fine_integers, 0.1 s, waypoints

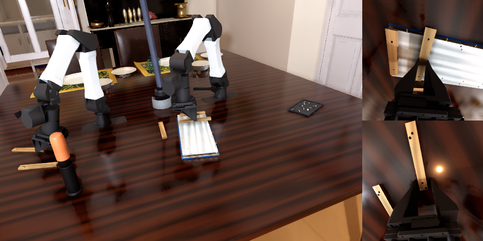R 169 -558 17, -14 -27 -95, -89 45 1, 35. L 272 62 35, -1 0 -100, 96 -29 -1, 18. Camera 1188 -324 542, -84 29 -46, 36 93 -7
16850,-55831,1705,15042,-24350,2301,3463,27167,6150,3493,-25234,-18628,51,1776

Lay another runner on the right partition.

16867,-55825,1387,15019,-24304,2272,3463,27167,6150,3493,-25310,-18744,72,1280
